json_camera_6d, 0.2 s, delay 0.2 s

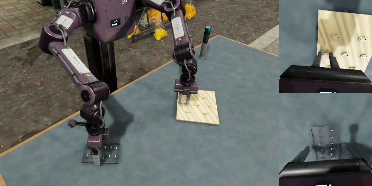R -160 228 889, 0 77 64, 3 -64 77, 110. L 225 42 1121, 0 77 64, 99 11 -13, 26. Base. Camera 772, -1 -77 -64
{"right": {"position": [-0.160, 0.228, 0.889], "rotation": [-1.000, -0.016, 0.026, 0.030, -0.637, 0.770], "gripper": 0.110}, "left": {"position": [0.225, 0.042, 1.121], "rotation": [0.168, -0.629, 0.759, 0.986, 0.106, -0.130], "gripper": 0.026}, "base": [0.000, 0.000, 0.000]}

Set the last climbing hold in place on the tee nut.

{"right": {"position": [-0.160, 0.234, 0.894], "rotation": [-1.000, -0.014, 0.025, 0.028, -0.636, 0.771], "gripper": 0.110}, "left": {"position": [0.226, 0.042, 1.121], "rotation": [0.168, -0.629, 0.759, 0.986, 0.107, -0.130], "gripper": 0.023}, "base": [0.000, 0.000, 0.000]}
